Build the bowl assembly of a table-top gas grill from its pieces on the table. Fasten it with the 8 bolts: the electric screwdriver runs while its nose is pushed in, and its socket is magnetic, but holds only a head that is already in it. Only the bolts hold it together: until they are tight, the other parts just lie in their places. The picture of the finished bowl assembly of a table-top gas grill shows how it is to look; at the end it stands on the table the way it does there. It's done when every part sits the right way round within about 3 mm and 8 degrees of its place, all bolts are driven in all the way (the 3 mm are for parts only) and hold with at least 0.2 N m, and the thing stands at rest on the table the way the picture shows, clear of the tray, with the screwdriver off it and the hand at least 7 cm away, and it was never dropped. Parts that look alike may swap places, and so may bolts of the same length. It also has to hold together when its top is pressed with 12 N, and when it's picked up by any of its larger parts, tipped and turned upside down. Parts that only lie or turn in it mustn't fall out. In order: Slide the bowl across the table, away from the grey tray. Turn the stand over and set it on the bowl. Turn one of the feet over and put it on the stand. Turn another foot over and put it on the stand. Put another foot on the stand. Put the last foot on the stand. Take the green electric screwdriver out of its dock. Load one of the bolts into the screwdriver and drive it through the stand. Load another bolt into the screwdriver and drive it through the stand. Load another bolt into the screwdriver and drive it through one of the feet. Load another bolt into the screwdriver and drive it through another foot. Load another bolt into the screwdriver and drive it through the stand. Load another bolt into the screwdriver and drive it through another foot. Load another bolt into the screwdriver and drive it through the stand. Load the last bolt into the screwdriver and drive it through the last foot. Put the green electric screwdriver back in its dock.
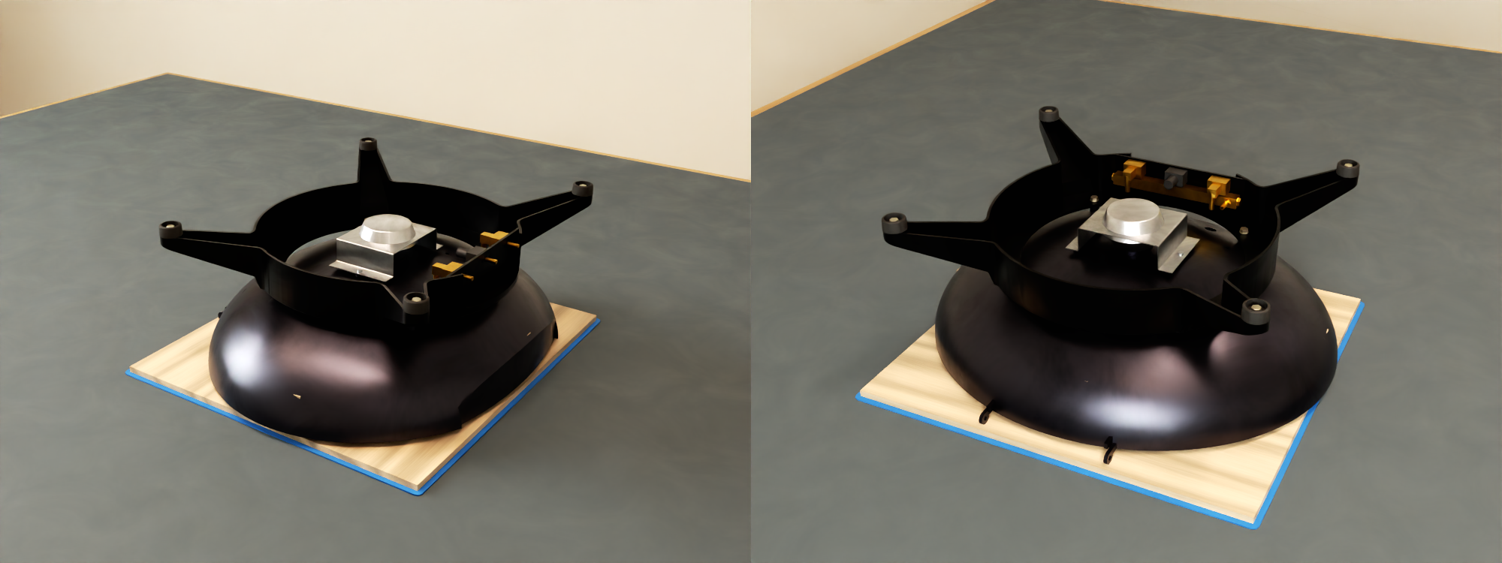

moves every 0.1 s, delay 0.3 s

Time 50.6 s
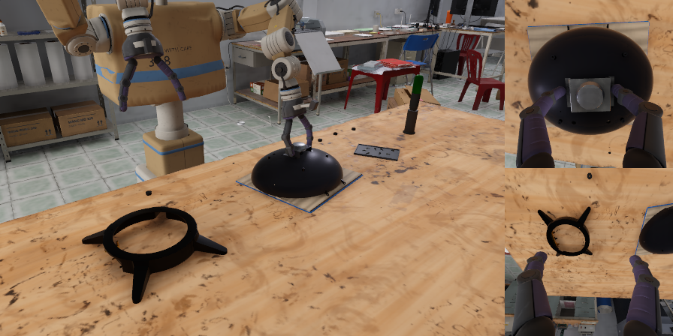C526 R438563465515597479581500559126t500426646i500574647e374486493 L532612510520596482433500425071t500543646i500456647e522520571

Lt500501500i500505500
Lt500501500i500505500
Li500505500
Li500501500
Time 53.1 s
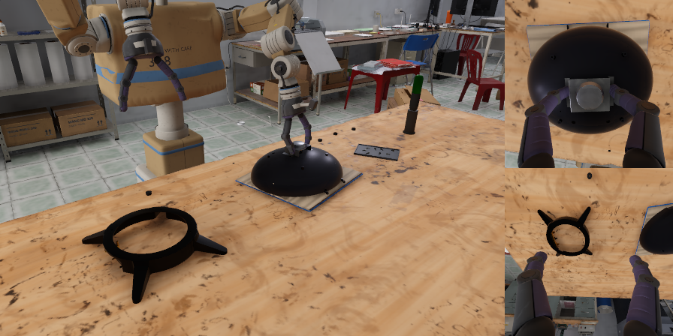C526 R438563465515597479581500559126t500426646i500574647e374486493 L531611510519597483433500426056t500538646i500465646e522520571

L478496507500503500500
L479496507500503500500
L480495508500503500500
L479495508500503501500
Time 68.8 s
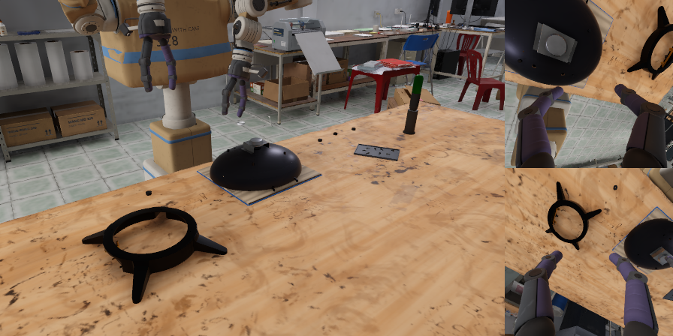C526 R443553464506598479532518593067t500452651i500536652e386475494 L480587519478593471465465413081t500549646i500452647e532508576

R497518496496471510500 L471493496504478525500t500501500i500495500
R496518497496472510500t500490500e508511494 L474491496505478525500t500506501i500487502
R496518496496472510500 L478489496506479524500t500508502i500484503
R496520496496472510500e507513492 L481488496507479524500
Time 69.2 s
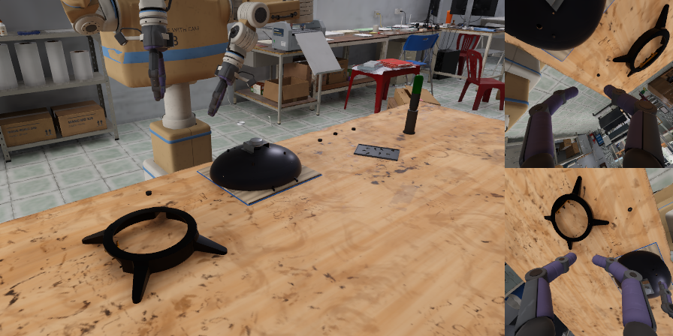C526 R442560462502597476490525596035t500469646i500520645e390476494 L465586517458584465506463407033t500529644i500479643e535519577

R497522496496472510500e507516491 L484486495508479525500t500501500
R497522496496472510500 L487486495508479525500
R496523496496471510500e505518491 L490486495509479525500
R496523497496472510500 L492485495509480524500
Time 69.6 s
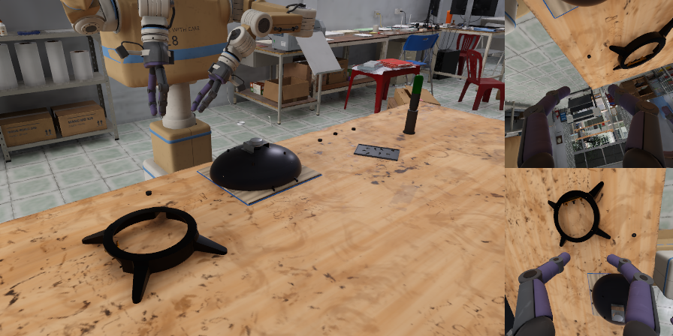C526 R441568460499596471450525583058t500463646i500537647e392479492 L456582515444571457543481412059t500538646i500462647e537529580

R496526497496472510500e504520490 L494486494510480524500
R496527496496472510500e503523489 L497486494510480525500
R496528496496472509500e500528487 L501487495510481525500
R496530496496472509500e499529487 L504487495510482525500
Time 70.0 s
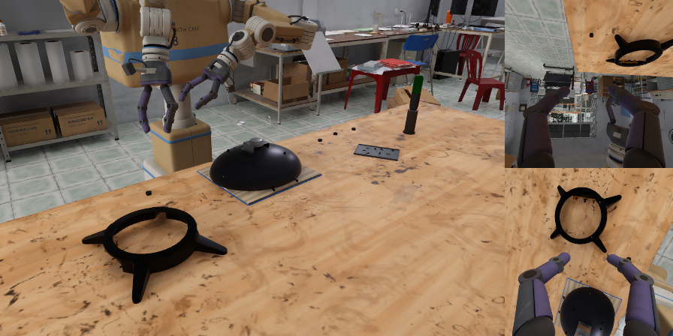C526 R439579457498594465419518555058t500463646i500537647e394486489 L452576512436556448569512428060t500538646i500462647e538539584

R496529497496474509500e498529489 L506488495511482525500
R496526497497478508500 L508488495511482525500e501518514
R496521498498483506500e498522493 L511490495511482525500
R498512499498489503500 L513489496511482525500
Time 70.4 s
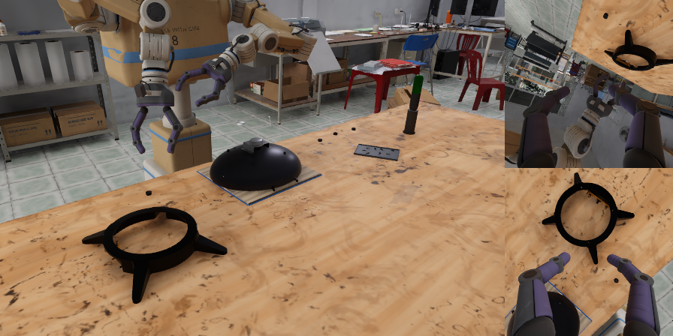C526 R438589455499592461403509523058t500463646i500537647e394496484 L452571509434544439575543450060t500538646i500462647e539548589

R499506501499495501500 L516492496511482526500
L517492497511483526500
L521494497511483526500
L523495497511483526500
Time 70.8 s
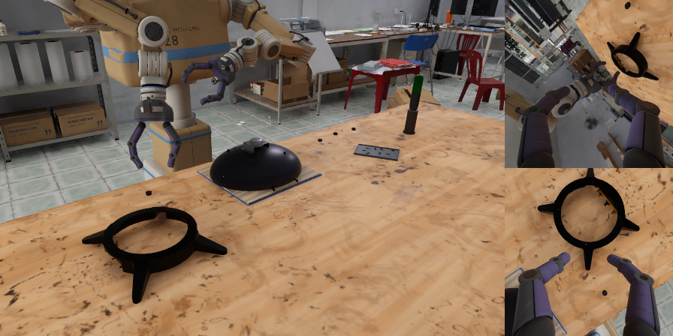C526 R437599454501591458400500497058t500463646i500537647e393504481 L458567506439531428561577481060t500538646i500462647e539555595

L523497498510483527500
L523499500510483527500
L526500501510483527500
L527501502509483526500
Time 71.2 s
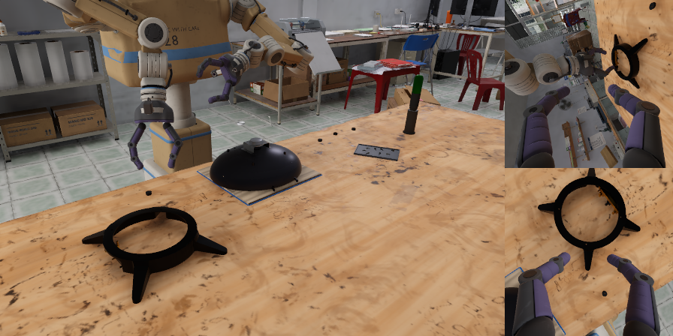C526 R437599454502591458400500497058t500463646i500537647e393504481 L467564504447523418531595507060t500538646i500462647e539562602

L530503503509483526500e499511519
R499499501 L530504503509483526500
L530505505508484526500
L530508507508483527500
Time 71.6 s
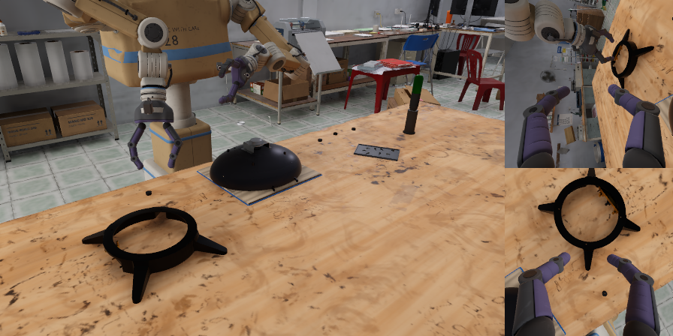C526 R437599454502591458400500497058t500463646i500537647e393504481 L478565504461518410490597524060t500538646i500462647e537569611

L530509509507483526500
L530510511507483526500
L531510513506483526500
L533511515506482527500
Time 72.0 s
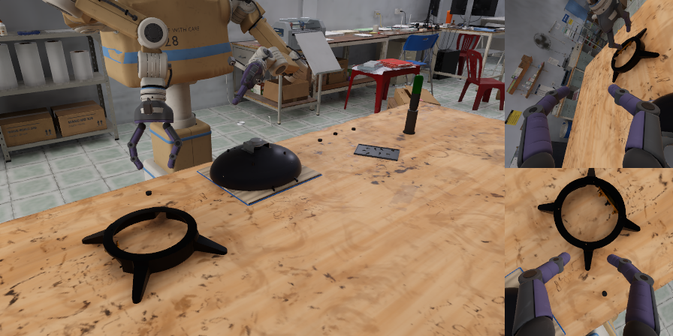C526 R437599454502591458400500497058t500463646i500537647e393504481 L490568505473517405454584528060t500538646i500462647e536573619

L533512517505481527500
L531513517504482525500
L521509512502487516500
L508503505501494507500
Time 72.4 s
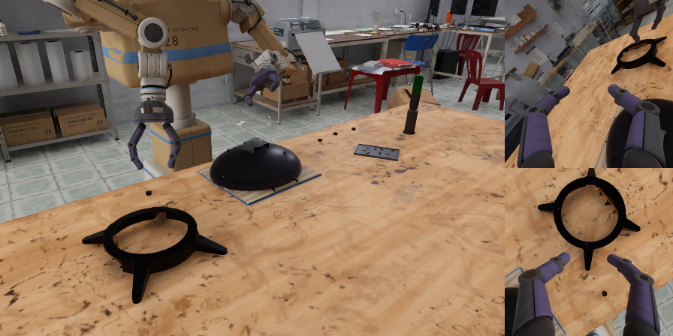C526 R437599454502591458400500497058t500463646i500537647e393504481 L505573511492521403418554518060t500538646i500462647e534576628

L501499501
hold
hold
L501500503500499501500
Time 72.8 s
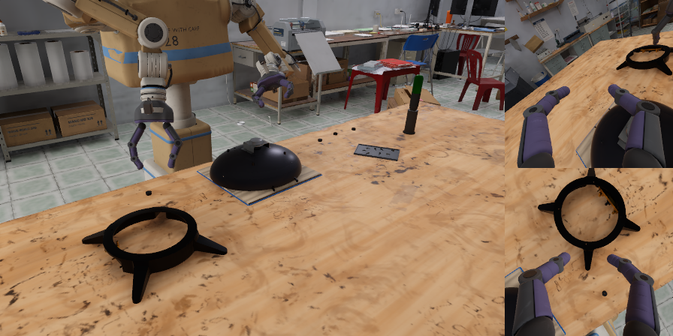C526 R437599454502591458400500497058t500463646i500537647e393504481 L512577515502523403407535507060t500538646i500462647e532578634

L511505510501493510500e501498509
L523511518502486519500
L528514522502484522500
L526514521502484520500
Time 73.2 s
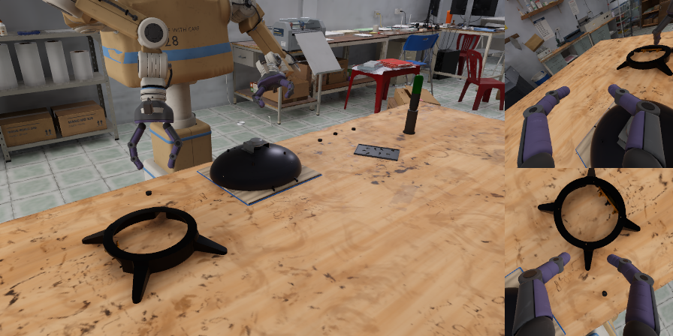C526 R437599454502591458400500497058t500463646i500537647e393504481 L513577515503524403406533505060t500538646i500462647e532578635

L519509515501488515500
L512505509501492509500
L506502505500496504500
hold
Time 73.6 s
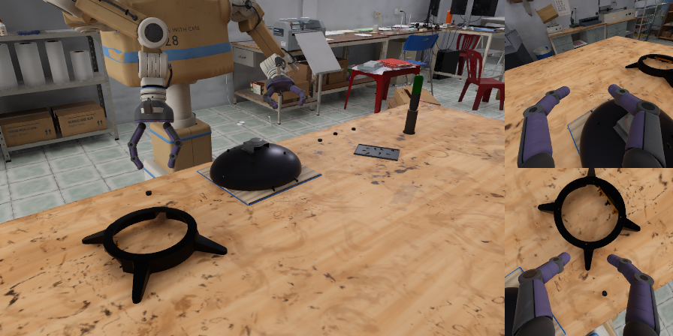C526 R437599454502591458400500497058t500463646i500537647e393504481 L524583523516529406401505485060t500538646i500462647e531578642

hold
hold
hold
hold
